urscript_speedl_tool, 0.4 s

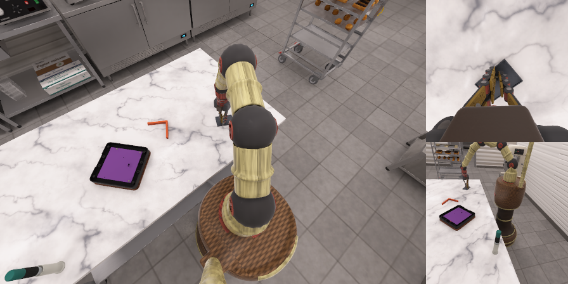R 65 974 692, 6 99 -11, -87 10 48, 8. Base. Camera 1004, 0 88 48, 100 0 0

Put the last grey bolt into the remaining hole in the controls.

speedl(in_tool([0.082, 0.041, -0.011, 0.00, 0.36, 0.15]), a=5)
rq_move(244)
set_base([0.000, 0.000, 0.000])
